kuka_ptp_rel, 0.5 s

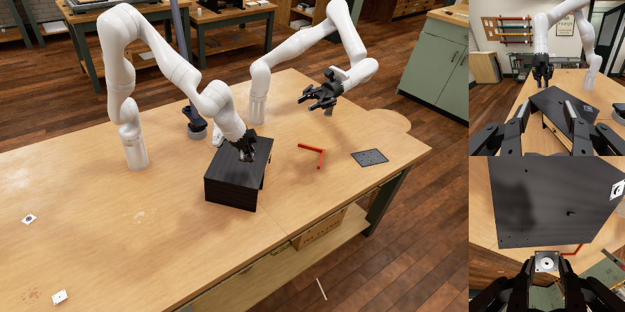R joints 5 28 -22 93 -22 53 39, 480 -24 241, -4 48 -87, -78 54 33, 36. L joints -65 53 -64 100 -34 71 115, 459 249 350, 0 -98 -18, -100 1 0, 52. Camera 1112 -519 932, -62 42 -66, 54 84 2

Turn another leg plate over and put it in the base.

R: PTP_REL {A1 17.50, A2 7.81, A3 8.30, A4 -16.20, A5 23.31, A6 13.99, A7 -2.58}
R: GRIP(26.4)
